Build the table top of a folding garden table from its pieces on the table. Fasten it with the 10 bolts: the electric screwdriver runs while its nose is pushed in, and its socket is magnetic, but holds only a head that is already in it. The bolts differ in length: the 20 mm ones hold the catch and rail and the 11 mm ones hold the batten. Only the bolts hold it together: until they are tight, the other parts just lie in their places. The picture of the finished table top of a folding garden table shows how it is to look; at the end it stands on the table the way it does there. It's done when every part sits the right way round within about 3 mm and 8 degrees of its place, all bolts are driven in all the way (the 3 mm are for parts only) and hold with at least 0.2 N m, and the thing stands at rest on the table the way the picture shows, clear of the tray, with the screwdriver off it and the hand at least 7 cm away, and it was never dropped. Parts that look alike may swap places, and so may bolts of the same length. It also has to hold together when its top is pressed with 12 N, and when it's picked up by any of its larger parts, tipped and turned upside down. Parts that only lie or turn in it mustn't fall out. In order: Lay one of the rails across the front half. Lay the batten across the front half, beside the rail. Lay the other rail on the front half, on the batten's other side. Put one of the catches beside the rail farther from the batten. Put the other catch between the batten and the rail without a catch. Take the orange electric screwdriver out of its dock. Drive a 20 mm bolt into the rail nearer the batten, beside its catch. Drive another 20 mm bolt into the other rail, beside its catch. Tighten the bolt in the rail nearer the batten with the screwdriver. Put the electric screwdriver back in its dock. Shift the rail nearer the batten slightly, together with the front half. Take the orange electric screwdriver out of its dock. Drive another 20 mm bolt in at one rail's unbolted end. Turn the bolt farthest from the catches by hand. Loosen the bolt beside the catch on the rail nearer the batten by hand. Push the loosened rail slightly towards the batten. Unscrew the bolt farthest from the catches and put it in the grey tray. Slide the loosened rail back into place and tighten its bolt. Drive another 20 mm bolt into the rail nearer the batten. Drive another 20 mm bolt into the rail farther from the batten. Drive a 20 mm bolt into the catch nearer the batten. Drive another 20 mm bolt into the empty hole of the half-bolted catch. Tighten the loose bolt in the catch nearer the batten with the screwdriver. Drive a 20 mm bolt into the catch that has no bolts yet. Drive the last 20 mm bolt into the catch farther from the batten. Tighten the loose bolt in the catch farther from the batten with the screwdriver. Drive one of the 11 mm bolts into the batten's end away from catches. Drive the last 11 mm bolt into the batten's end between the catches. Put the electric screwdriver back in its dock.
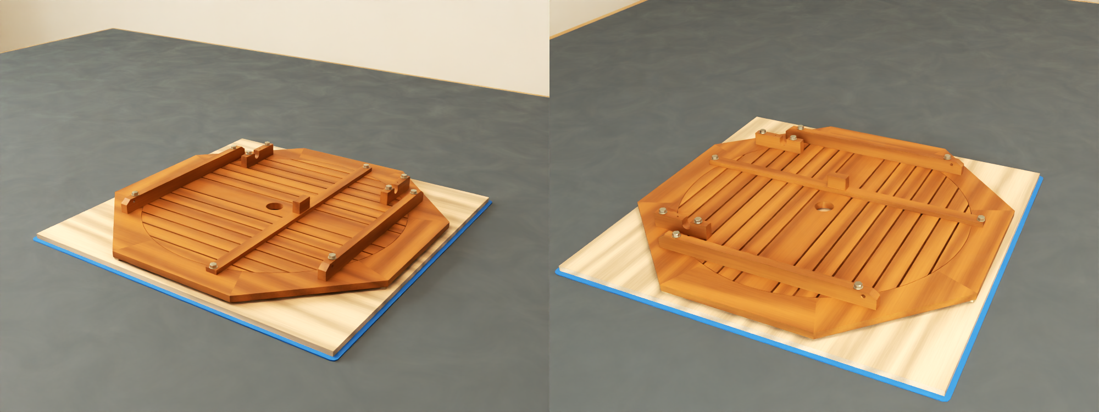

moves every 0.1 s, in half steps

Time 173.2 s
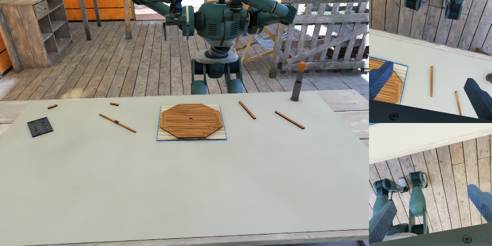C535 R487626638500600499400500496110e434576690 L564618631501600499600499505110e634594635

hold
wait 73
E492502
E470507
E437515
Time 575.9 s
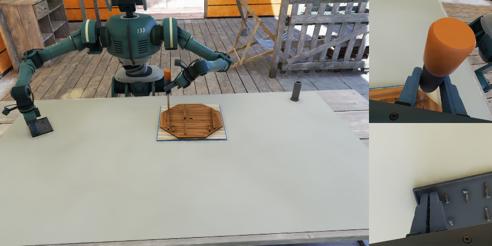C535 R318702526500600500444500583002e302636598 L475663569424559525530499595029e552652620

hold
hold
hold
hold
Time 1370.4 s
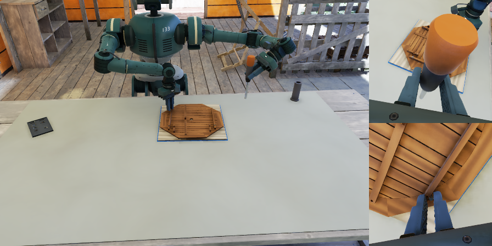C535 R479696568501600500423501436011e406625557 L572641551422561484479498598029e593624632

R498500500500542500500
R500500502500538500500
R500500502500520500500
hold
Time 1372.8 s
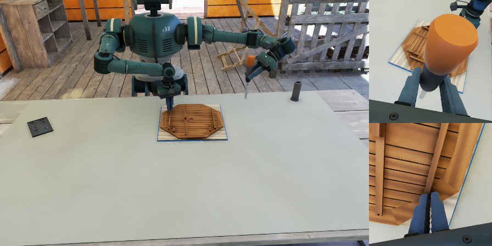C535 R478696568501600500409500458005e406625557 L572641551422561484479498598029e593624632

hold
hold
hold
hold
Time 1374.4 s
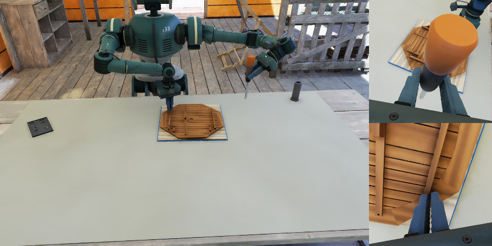C535 R478696568501600500410500457005e406625557 L572641551422561484479498598029e593624632

R500500500500484500500
R500500500500480500500
R500500500500480500500
R500500500500480500500
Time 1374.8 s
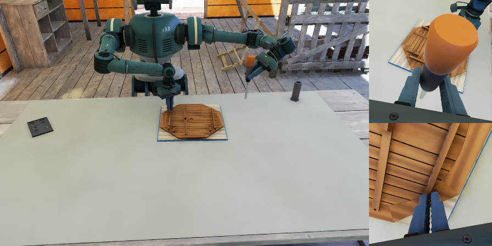C535 R479696568501600500416500446005e406625557 L572641551422561484479498598029e593624632

R500500500500480500500
R500500500500480500500
R500500500500480500500
R500500500500480500500
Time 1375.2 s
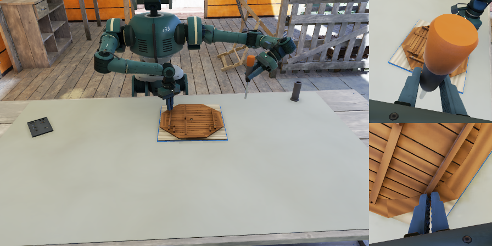C535 R479696568500600500425500434005e406625557 L572641551422561484479498598029e593624632

R500500502500480500500
R500500502500480500500
R500500500500480500500
R500500500500482500500
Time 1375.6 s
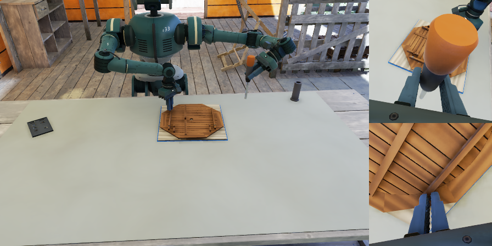C535 R479696568500600500436500423005e407624557 L572641551422561484479498598029e593624632

R500500500500482500500
R500500500500480500500
R500500500500480500500
R500500500500480500500
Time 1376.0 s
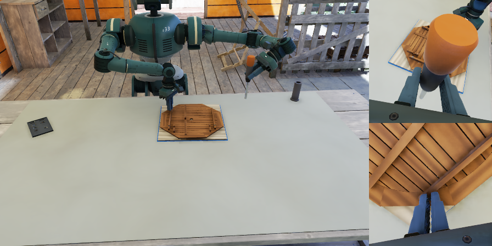C535 R479696568500600500448500414005e407624557 L572641551422561484479498598029e593624632

R500500500500482500500
R500500500500482500500
R500500500500480500500
R500500500500482500500
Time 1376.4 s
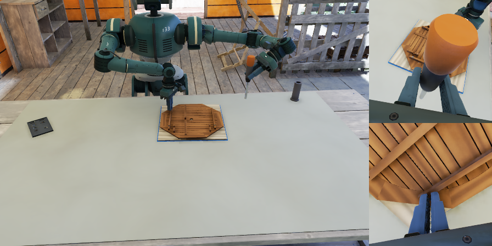C535 R479696568500600500462500408004e407623557 L572641551422561484479498598029e593624632

R500500500500490500500
hold
hold
hold
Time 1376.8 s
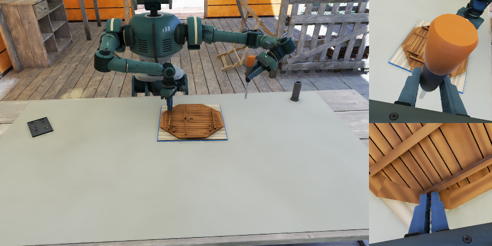C535 R479696568500600500466500406004e407623557 L572641551422561484479498598029e593624632

R500500500500500500514
R500500500500500500507
hold
hold
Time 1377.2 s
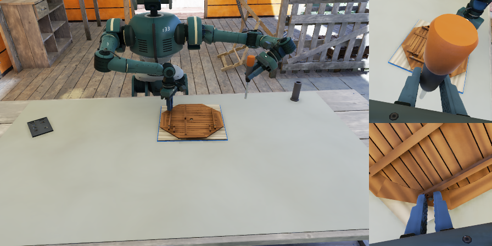C535 R479696568500600500466500406011e407623557 L572641551422561484479498598029e593624632

hold
hold
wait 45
R500500500500530500500
R500498502500574500500
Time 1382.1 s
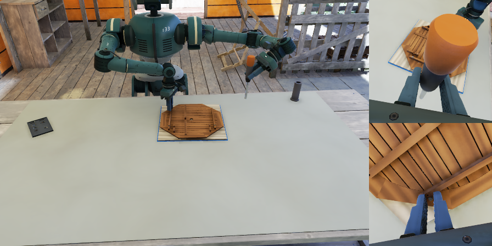C535 R479696568500600500458500409011e407623557 L572641551422561484479498598029e593624632

R498498502500602500500
R498500500500610498500
R500500500500612498500
R500500500500610500500e496520502
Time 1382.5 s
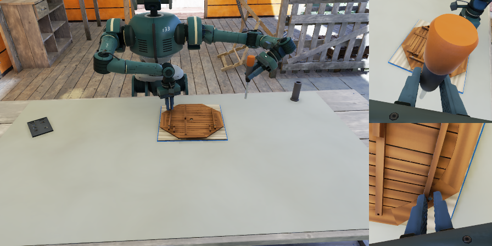C535 R478696568501600500406501467011e406626557 L572641551422561484479498598029e593624632

R500500500500610500500
R500500500500612500500
R500500502500612500500
R502500500500610500500
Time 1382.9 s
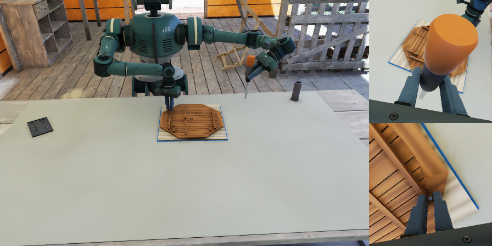C535 R478696569500600499412501548011e405630557 L572641551422561484479498598029e593625632

R500500500500610500500
R500500500500612500500
R500500500500612500500
R498500500500612500500
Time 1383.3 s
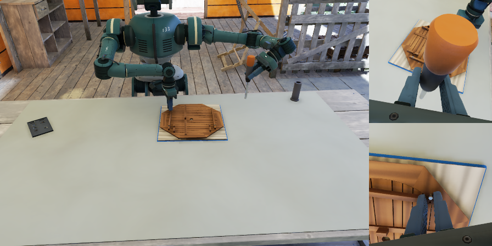C535 R479696569499600499477501597011e405633558 L572641551422561484479498598029e593625632

R498500500500610500500
R500500500500610500500
R500502500500612500500
R500500500500612500500
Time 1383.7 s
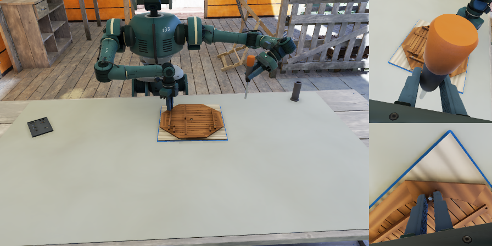C535 R479696570499600500557501582011e405637559 L572641551422561484479498598029e593625632

R500500500500610500500
R500500500498610500500
R498500500500612502500
R500500500500612500500
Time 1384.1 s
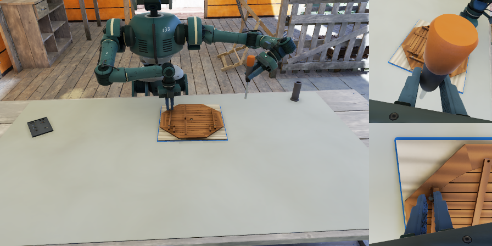C535 R479696569499600500599501513011e404642560 L572641551422561484479498598029e593625632

R500500500500610500500
R500500500500610500500
R500502500500582500500
R500500500500538500500
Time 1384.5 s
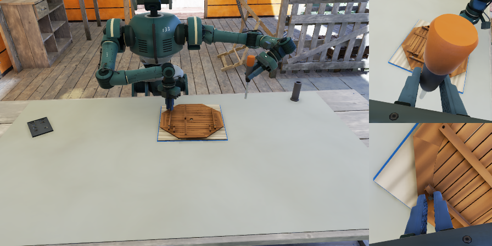C535 R480696569500600501581501442011e404647562 L572641551422561484479498598029e593625632

R500500500
hold
hold
hold
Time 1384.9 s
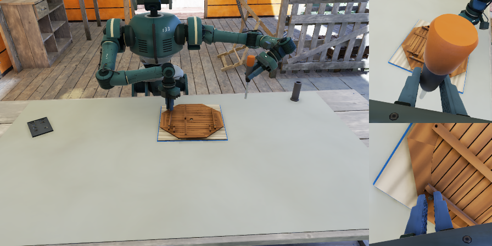C535 R480696569500600501579501438011e404647562 L572641551422561484479498598029e593625632

hold
hold
R500500500500500500497
hold
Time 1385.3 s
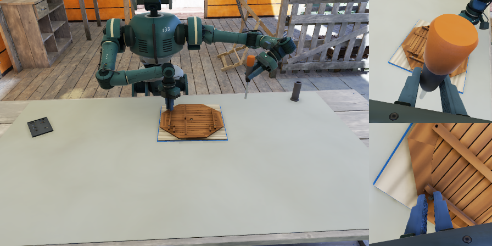C535 R480696569500600501579501438011e404647562 L572641551422561484479498598029e593625632

R500500500500500500497
R500500500500500500497
hold
hold
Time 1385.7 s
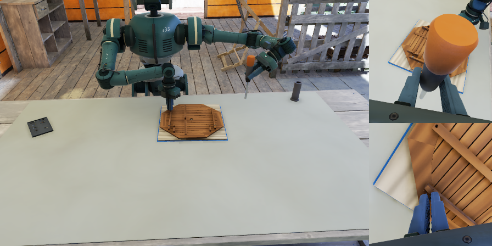C535 R480696569500600501579501438005e404647562 L572641551422561484479498598029e593625632

hold
hold
R500500500500500500505
hold
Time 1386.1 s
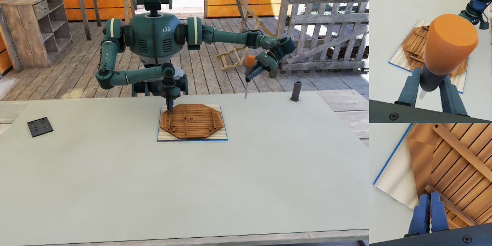C535 R480696569500600501579501438005e405647562 L572641551422561484479498598029e593625632

hold
hold
hold
hold
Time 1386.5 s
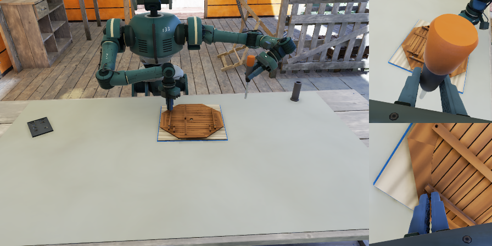C535 R480696569500600501579501438005e405647562 L572641551422561484479498598029e593625632

hold
hold
hold
hold
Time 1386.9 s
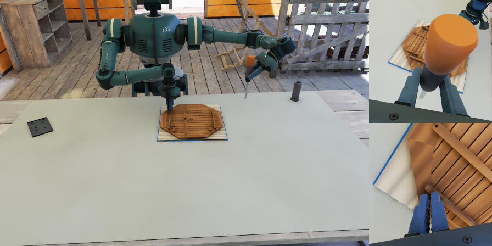C535 R480696569500600501579501438005e405647562 L572641551422561484479498598029e593625632

hold
hold
R500500500500492500500
R500500500500454500500
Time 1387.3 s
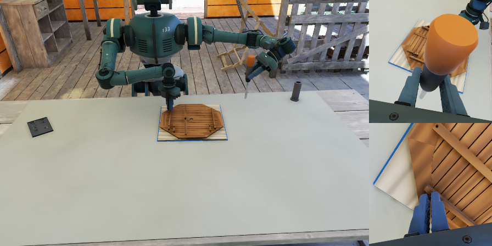C535 R480696569499600501580501440005e405647562 L572641551422561484479498598029e593625632

R500500500500420500500
R500500500500438500500
hold
hold
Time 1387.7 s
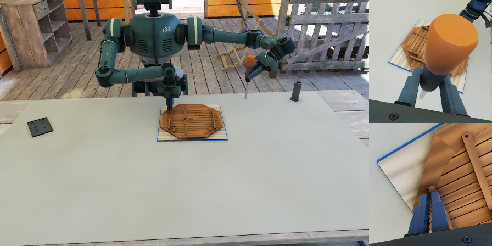C535 R480696569499600501597501476005e405644561 L572641551422561484479498598029e593625632

hold
R500500500500500500500
hold
hold
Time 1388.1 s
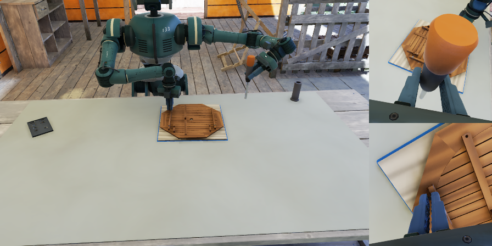C535 R480696569499600501597501476005e405644561 L572641551422561484479498598029e593625632

hold
R500500500500486500500
R500500500500444500500
R500500500500406500500
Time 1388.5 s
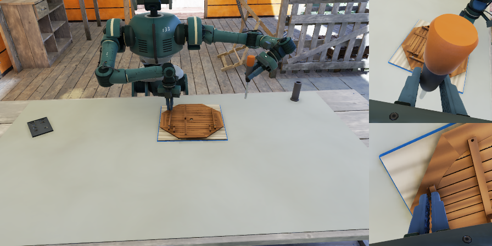C535 R480696569499600501600501494005e405643560 L572641551422561484479498598029e593625632

R500500500500392500500
R500500500500390500500
R498500502500388500500
R498498502500388500500
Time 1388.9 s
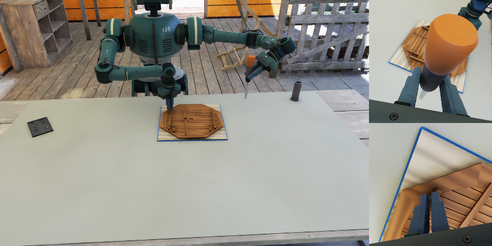C535 R479696569499600499572501569005e405638559 L572641551422561484479498598029e593625632

R498498500500390500500
R500498500500390500500
R500498500500388500500
R500500500500388500500
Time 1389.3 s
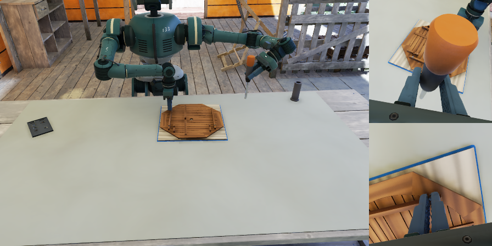C535 R478696569499600499497501600005e405633558 L572641551422561484479498598029e593625632

R500500500500388500500
R500500500500390500500
R500500500500390500500
R500500502500388500500
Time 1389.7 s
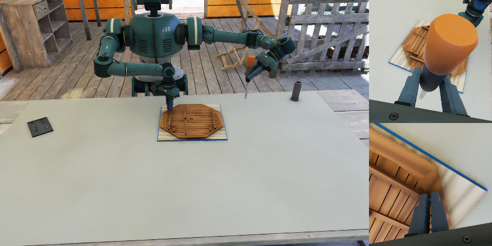C535 R478696569500600499424501565005e405630557 L572641551422561484479498598029e593625632

R500500502500388500500
R500500502500388500500
R500500500500388500500
R500500500500390500500
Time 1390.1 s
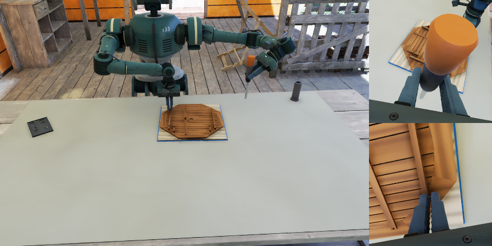C535 R478696568501600499401501486005e405627557 L572641551422561484479498598029e593625632

R500498500500390502500
R502498500500388502500
R502498500500388500500
R502500500500402498500
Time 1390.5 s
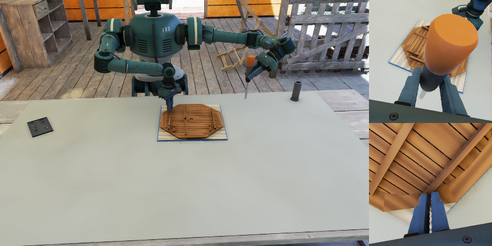C535 R479696568501600500444500417005e407624557 L572641551422561484479498598029e593625632

R500500500500444500500
hold
hold
hold
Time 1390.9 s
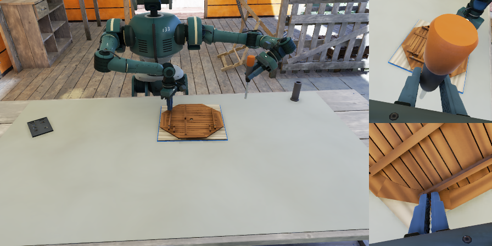C535 R479696568501600500466500406005e407623557 L572641551422561484479498598029e593625632

hold
hold
hold
hold
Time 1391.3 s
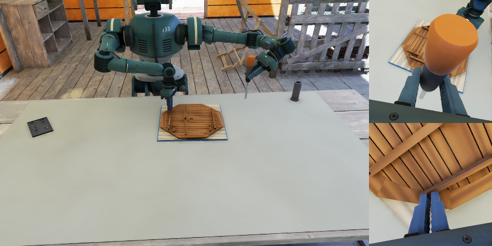C535 R479696568501600500466500406005e407623557 L572641551422561484479498598029e593625632

hold
hold
hold
hold
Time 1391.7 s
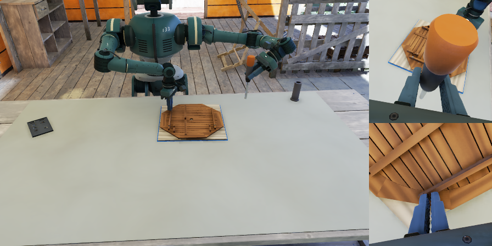C535 R479696568501600500466500406005e407623557 L572641551422561484479498598029e593625632

hold
hold
hold
hold
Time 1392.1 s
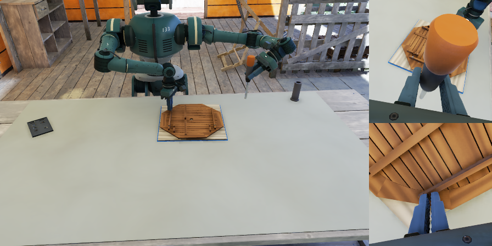C535 R479696568500600500466500406005e407623557 L572641551422561484479498598029e593625632

hold
hold
hold
hold
hold
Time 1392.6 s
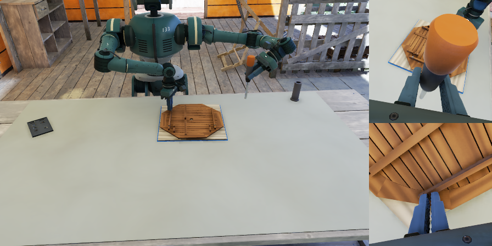C535 R479696568500600500466500406005e407623557 L572641551422561484479498598029e593625632

hold
hold
hold
hold
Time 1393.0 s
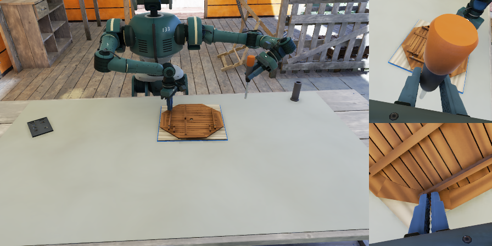C535 R479696568500600500466500406005e407623557 L572641551422561484479498598029e593625632

hold
hold
hold
hold
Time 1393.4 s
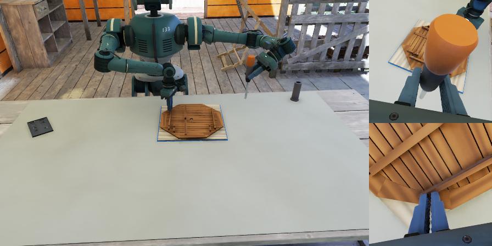C535 R479696568500600500466500406005e407623557 L572641551422561484479498598029e593625632

hold
R500500502500500500515
R500500502500500500507
hold
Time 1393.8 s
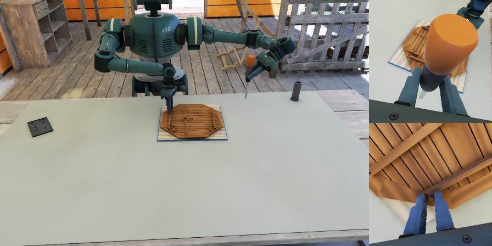C535 R479696568500600500466500406013e407623557 L572641551422561484479498598029e593625632

hold
hold
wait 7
R500500500500514500500
R500500498500554500500
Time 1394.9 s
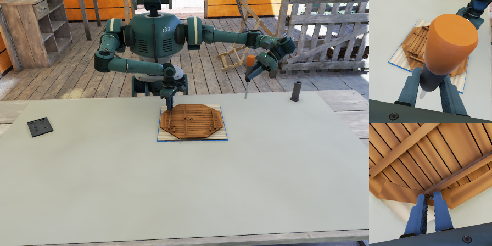C535 R479696568500600500457500410012e407624557 L572641551422561484479498598029e593625632

R500500498500592500500
R500500500500608498500
R500500500500610498500
R500500500500610500500
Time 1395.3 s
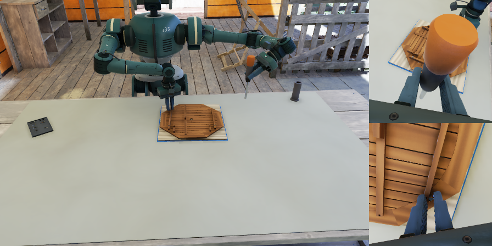C535 R479696568501600500405501468012e406626557 L572641551422561484479498598029e593625632

R500498500500610500500
R500498502500610500500
R498500502500610500500
R500500500500610500500
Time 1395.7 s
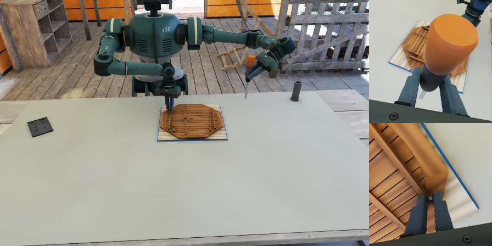C535 R478696569500600499412501548012e405628557 L572641551422561484479498598029e593625632

R500500500500610500500
R500500500500610500500
R498500500500610500500
R500500498500610500500
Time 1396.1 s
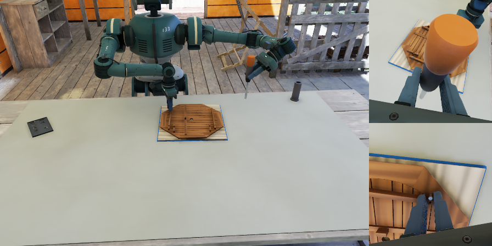C535 R478696569500600499477501597012e405631557 L572641551422561484479498598029e593625632

R500500500500610500500
R500500502500610500500
R500500500500610500500e498526506
R498500500498610500500
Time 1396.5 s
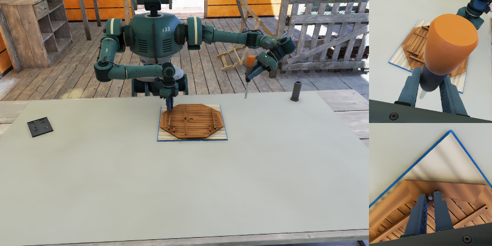C535 R479696569499600500556501583012e405636558 L572641551422561484479498598029e593625632

R498500500500610500500
R500500500500610500500
R500500500500598500500
R500502502500556500500
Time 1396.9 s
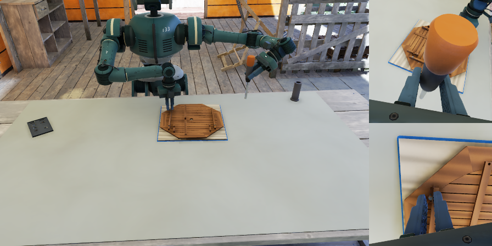C535 R479696569499600500597501523012e404641560 L572641551422561484479498598029e593625632

hold
R500500500
hold
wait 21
R500500500500500500488
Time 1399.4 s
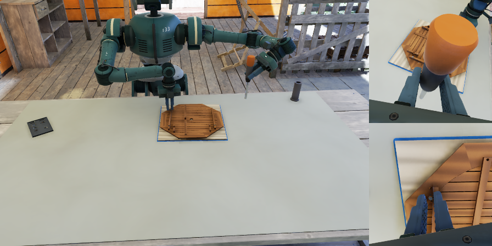C535 R479696569499600500598501521012e404641560 L572641551422561484479498598029e593625632

hold
hold
hold
hold
